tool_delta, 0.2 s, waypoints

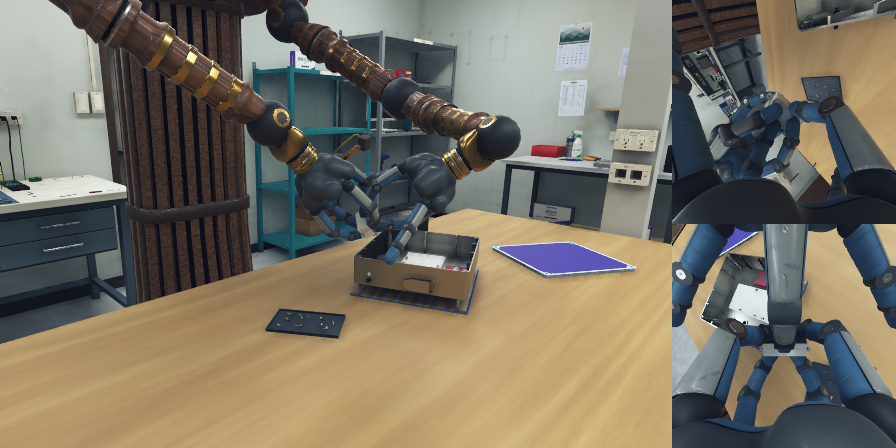R 61 231 918, 63 71 31, -50 68 -53, 29, tips 0 -25 178, 24 0 178, -1 24 178, -25 1 178. L 81 220 914, -78 60 18, 62 72 30, 24, tips 0 23 179, 146 0 157, 1 -20 180, -146 0 157. Base. Camera 1198, 0 25 97, 100 -1 0

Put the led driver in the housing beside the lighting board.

R500500500500500500485t499510495i489507495m508490495r513491493 L500500501500500500483t500494497i496500504m499508495r503500503 B500500500
